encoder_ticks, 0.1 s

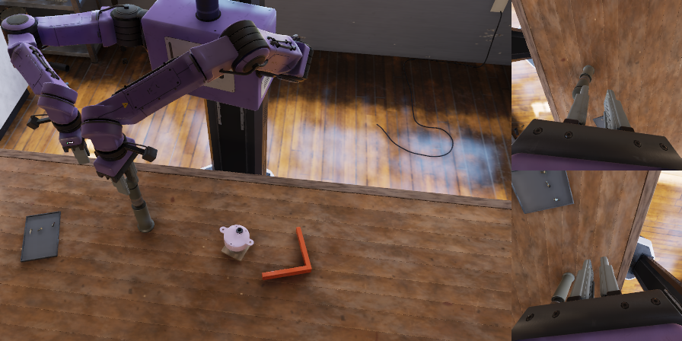R joints 98 63 88 119 -47 -113 -27, 438 -228 937, 0 1 -100, -86 -50 -1, 15. L joints 135 -7 42 67 2 -92 -24, 531 -22 1020, -3 3 -100, 100 -8 -3, 28. Torso joints 688. Base. Camera 1068 488 1923, -58 -20 -79, -33 95 0
3164,2759,3052,3401,1516,760,1745,15,3586,1964,2524,2808,2075,1006,1770,28,688,0,0,2048

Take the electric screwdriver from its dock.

3164,2758,3051,3400,1517,759,1746,15,3587,1964,2525,2809,2075,1007,1770,28,688,0,0,2048
